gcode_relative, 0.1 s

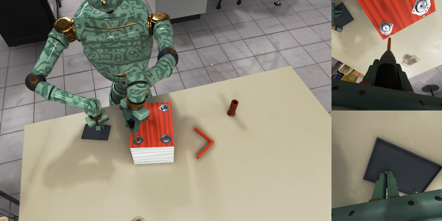R 444 -122 15, 0 0 -100, 46 -89 0, 5. L 670 94 364, 20 -22 -95, 72 70 0, 36. Base. Camera 1204 206 1219, -58 3 -82, 7 100 -2

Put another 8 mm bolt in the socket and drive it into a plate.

T1 G91 G1 X0.0 Y0.0 Z0.0 A0.0 B0.0 C0.0 S2.3
T2 G91 G1 X0.0 Y0.0 Z0.0 A0.0 B0.0 C0.0 S26.2
